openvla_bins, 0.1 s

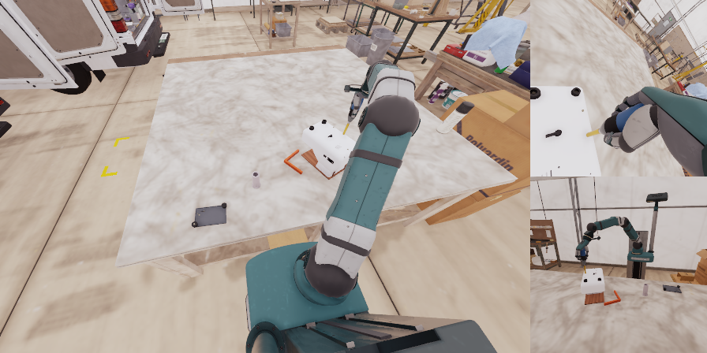R 407 -292 815, 3 66 75, 31 -72 62, 28, tips 16 25 124, 23 69 125, 5 68 126. Base. Camera 800, 0 -59 -80

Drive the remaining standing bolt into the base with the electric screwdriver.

128 124 123 128 128 128 34 127 128 128 128 128 128 128 128 128 128 128 128
